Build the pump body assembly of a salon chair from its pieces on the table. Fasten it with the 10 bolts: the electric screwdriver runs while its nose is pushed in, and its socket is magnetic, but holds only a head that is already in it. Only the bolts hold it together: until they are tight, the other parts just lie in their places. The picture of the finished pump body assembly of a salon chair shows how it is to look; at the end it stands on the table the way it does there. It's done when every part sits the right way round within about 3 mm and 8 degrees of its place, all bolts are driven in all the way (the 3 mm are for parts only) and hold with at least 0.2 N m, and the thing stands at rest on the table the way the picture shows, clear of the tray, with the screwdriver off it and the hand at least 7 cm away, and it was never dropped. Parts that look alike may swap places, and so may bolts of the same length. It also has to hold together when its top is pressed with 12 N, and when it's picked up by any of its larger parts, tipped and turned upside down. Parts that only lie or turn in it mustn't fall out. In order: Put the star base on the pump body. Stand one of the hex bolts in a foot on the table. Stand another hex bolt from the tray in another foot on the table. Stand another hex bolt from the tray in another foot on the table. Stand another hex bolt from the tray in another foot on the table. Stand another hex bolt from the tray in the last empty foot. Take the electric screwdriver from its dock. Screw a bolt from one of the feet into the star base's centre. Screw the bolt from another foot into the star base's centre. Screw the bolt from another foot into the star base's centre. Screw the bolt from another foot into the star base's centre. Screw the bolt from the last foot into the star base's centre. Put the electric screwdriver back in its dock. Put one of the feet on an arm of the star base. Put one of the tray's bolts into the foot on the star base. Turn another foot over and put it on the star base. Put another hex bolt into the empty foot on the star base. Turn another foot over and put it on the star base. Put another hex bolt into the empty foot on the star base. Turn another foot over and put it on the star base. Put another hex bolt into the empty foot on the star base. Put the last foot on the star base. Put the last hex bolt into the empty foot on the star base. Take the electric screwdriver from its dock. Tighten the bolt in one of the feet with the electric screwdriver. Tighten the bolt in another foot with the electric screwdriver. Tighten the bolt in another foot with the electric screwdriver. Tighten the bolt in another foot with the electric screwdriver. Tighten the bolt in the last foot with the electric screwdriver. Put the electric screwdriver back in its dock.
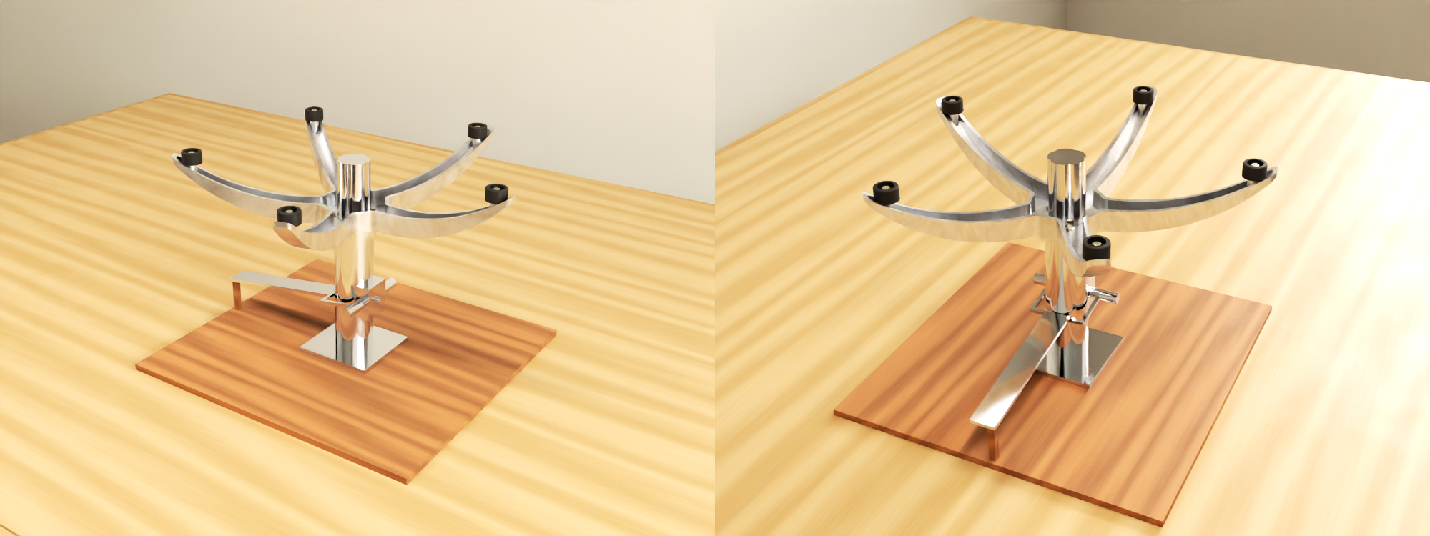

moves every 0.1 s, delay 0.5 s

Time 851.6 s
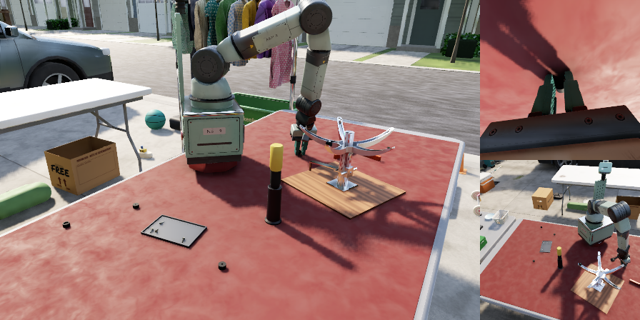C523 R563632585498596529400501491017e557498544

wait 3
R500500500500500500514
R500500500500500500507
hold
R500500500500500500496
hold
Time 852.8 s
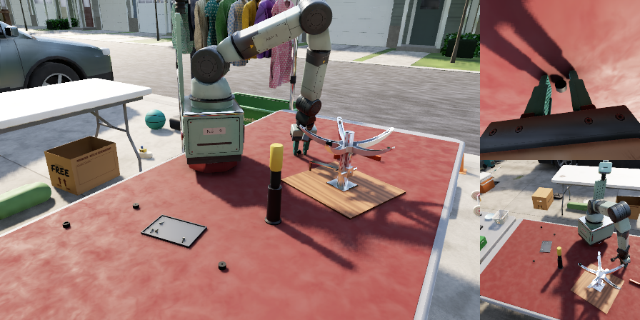C523 R563632585498596529400501491024e557498544

hold
hold
hold
hold
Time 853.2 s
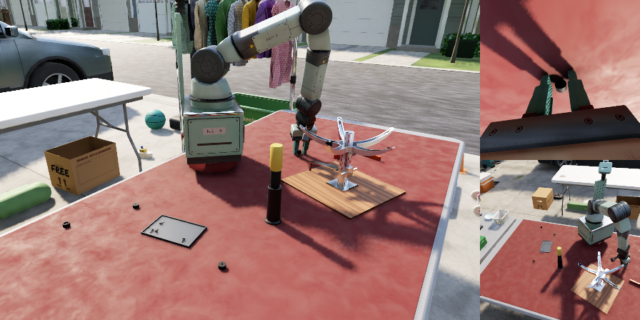C523 R563632585498596529400501491027e557498544

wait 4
R500500500499500500500
R500499500496500500500
R500498500492500500500
R500497500488500499500
R500498500485500499500
R501498500482500499500
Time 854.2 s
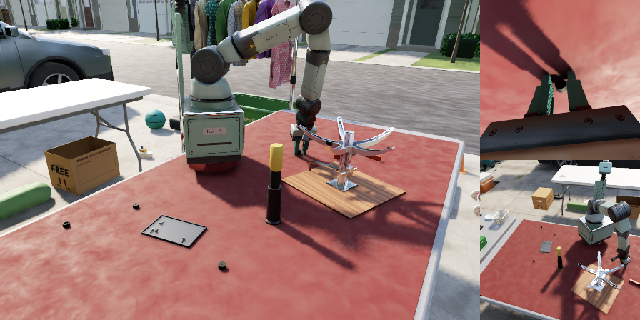C523 R563632585498596529400501491024e557498544

R501499500480500499500
R501499500480500498500
R500499500480500498500
R500498500480500498500
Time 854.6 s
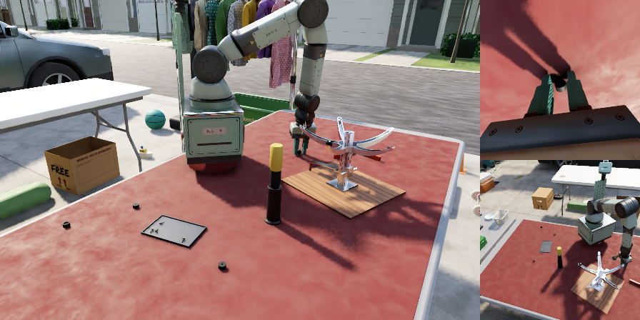C523 R563632585499599517400500491024e556495557

R500498499480500498500
R500499499480500498500
R500499500480500499500
R500499501479500499500
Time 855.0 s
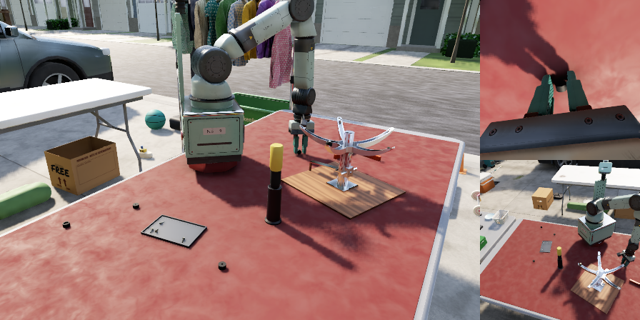C523 R563631585501599490400500491024e549493585

R500499501479500498500
R500499501480500498500
R500499500481500499500
R499499500480500499500
